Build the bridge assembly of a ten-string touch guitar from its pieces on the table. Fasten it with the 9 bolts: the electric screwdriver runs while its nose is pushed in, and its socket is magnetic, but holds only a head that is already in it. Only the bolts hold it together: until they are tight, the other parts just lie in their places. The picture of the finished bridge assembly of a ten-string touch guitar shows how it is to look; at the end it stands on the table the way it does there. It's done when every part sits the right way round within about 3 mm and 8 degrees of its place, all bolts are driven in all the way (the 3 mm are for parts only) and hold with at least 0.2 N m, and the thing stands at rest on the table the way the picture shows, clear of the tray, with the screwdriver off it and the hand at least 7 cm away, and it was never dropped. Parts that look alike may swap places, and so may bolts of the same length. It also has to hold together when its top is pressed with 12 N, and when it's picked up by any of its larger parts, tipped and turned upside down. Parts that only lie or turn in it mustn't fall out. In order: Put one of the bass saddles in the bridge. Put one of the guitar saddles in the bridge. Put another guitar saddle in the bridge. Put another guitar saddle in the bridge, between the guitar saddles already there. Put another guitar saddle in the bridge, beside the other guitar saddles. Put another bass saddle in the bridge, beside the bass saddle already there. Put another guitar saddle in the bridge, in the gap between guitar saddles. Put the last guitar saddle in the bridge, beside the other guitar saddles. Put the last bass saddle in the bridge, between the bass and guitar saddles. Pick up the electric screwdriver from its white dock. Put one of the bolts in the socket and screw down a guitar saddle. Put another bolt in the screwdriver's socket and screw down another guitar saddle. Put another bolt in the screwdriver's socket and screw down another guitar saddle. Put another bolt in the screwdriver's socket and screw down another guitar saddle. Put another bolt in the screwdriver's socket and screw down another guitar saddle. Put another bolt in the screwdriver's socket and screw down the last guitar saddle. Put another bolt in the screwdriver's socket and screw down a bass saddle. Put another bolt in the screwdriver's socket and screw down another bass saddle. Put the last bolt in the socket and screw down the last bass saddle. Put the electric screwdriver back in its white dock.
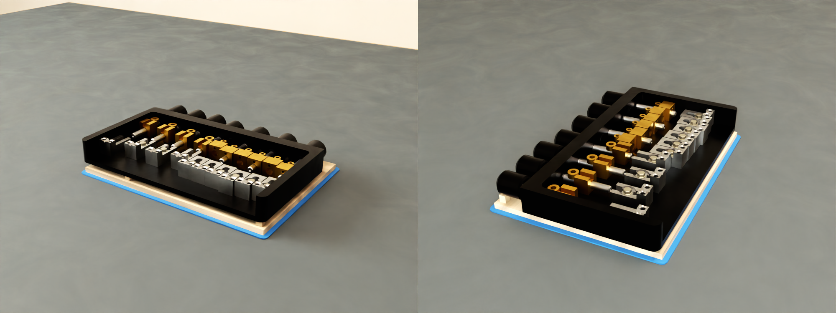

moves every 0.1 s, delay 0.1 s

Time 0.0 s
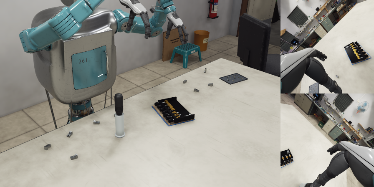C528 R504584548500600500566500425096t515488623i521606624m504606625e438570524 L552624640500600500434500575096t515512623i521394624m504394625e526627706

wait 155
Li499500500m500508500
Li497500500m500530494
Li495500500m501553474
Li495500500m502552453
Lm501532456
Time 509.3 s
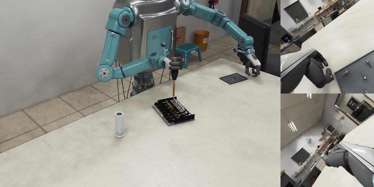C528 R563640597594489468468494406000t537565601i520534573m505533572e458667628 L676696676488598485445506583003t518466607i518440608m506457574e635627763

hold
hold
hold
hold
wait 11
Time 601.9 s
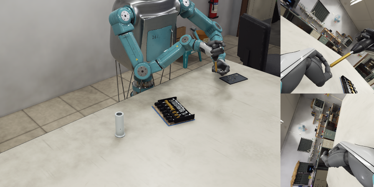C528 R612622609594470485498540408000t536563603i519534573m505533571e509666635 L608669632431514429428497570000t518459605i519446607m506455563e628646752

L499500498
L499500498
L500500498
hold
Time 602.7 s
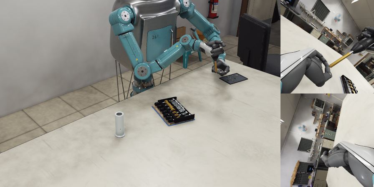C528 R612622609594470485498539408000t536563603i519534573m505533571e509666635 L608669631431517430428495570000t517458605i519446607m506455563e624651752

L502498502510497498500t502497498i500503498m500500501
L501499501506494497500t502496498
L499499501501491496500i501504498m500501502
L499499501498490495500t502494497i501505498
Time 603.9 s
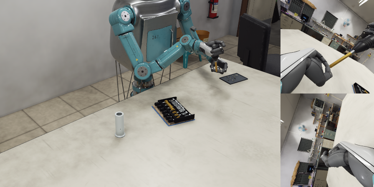C528 R612622610594470485498540408000t536563603i519534573m506533572e509667635 L609669631453530417413500550000t518459605i519447607m506455563e596670753

hold
hold
L499500499t501494496i501505497
Lt500497499i500502499
Lt500501500i500499500
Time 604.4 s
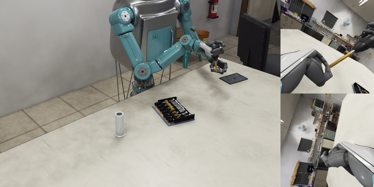C528 R612622609594470485498539408000t536563603i519534573m506533572e509667635 L609669631453530417413500550000t518459605i519447607m506455563e596670753

L500500500
Lt500502500i500498500
Lt500503500i499497500
Lt500505500i499495500m500501503
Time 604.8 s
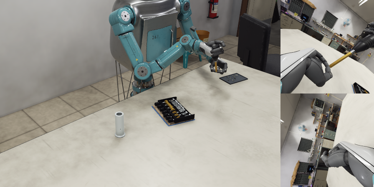C528 R612622609594470485498539408000t536563603i519534573m506533572e509667635 L609669631453530417413500550000t518460605i519445607m506455563e596670753

Lt499505500m500502507
Lt500504501m500500506
Rm500511485 Lt500502501m500500503
Ri503510485 Lt500501501m500500502
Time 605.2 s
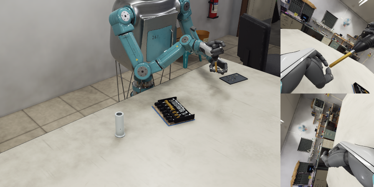C528 R612622609594470485498539408000t536563603i519534573m506533572e509666635 L609669631453530417413500550002t518465606i518440608m506456569e596670753

L500501500m500500502
L500502501m500500502
L500503502m500500502
L501505503m500500502
L502506503m500500502
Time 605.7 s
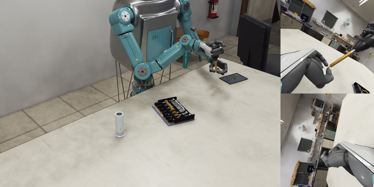C528 R612622609594470485498540408000t536563603i520534573m505533572e509667635 L609670631453530417413500550003t518466607i518440608m506456571e596670753

L502506504m500500502
L501504503m500500502
Ri502510484
hold
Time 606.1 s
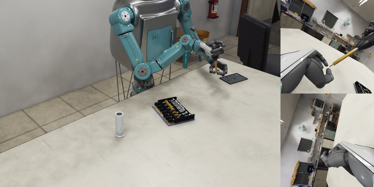C528 R612622610594470485498539408000t536563603i520534573m505533572e509667635 L610672633453529417413500550002t518466607i518440608m506456573e596670755

hold
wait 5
Rm501511485
hold
hold
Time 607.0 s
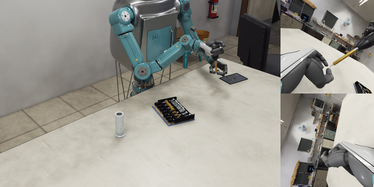C528 R612622609594470485498539408000t536563603i519534573m505533572e509667635 L610672633453530417413500550002t518466607i518440608m507456574e596670755

hold
hold
hold
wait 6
Rm500511485
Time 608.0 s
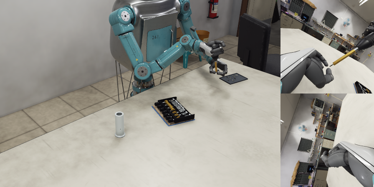C528 R612622609594470485498539408000t536563603i519534573m506533572e509667635 L610672633453530417413500550002t518466607i518440608m507456574e596670755

hold
hold
hold
hold
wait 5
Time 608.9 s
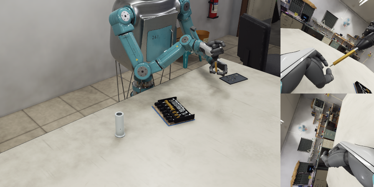C528 R612622609594470485498539408000t536563603i519534573m505533572e509667635 L610672633453530417413500550002t518466607i518440608m507456574e596670755

hold
hold
hold
hold
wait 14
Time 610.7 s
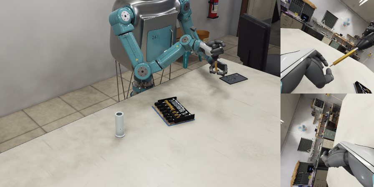C528 R612622609594470485498539408000t536563603i519534573m505533572e509667635 L610672633453530417413500550002t518466607i518440608m507456574e596670755

hold
Ri502510483
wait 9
Ri503510484
hold
hold
hold
hold
hold
hold
hold
Ri502510484
hold
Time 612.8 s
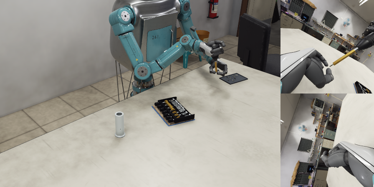C528 R612622609594470485498539408000t536563603i520534573m505533571e509667635 L610672633453530417413500550002t518466607i518440608m507456574e596670755

hold
hold
hold
hold
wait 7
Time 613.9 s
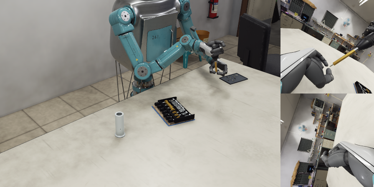C528 R612622609594470485498539408000t536563603i519534573m505533571e509667635 L610672633453530417413500550002t518466607i518440608m507456574e596670755

hold
hold
hold
hold
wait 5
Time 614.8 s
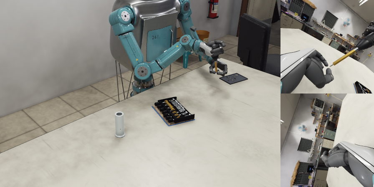C528 R612622609594470485498539408000t536563603i519534573m505533571e509667635 L610672633453530417413500550002t518466607i518440608m507456574e596670755

hold
hold
hold
hold
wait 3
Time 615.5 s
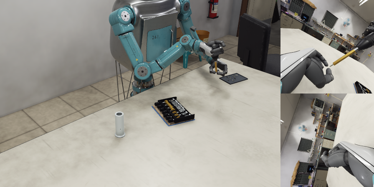C528 R612622609594470485498539408000t536563603i519534573m505533571e509667635 L610672633453530417413500550002t518466607i518440608m507456574e596670755

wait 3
Rm501511486
hold
hold
Rm500511486
